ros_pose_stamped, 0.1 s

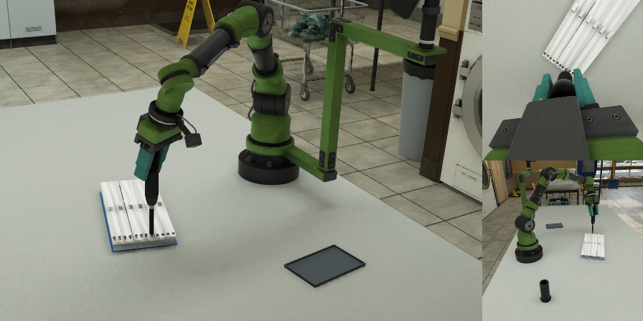R 447 219 946, 17 -27 -95, -86 -51 -1, 37. Camera 950 1445 1538, -47 -79 -40, -87 50 3
pose: {position: {x: 0.4465, y: 0.2194, z: 0.9459}, orientation: {x: 0.855, y: -0.492, z: 0.145, w: 0.075}}
gripper: {position: 0.0366}

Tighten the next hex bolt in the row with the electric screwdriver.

pose: {position: {x: 0.4458, y: 0.2184, z: 0.9409}, orientation: {x: 0.856, y: -0.491, z: 0.137, w: 0.080}}
gripper: {position: 0.0000}
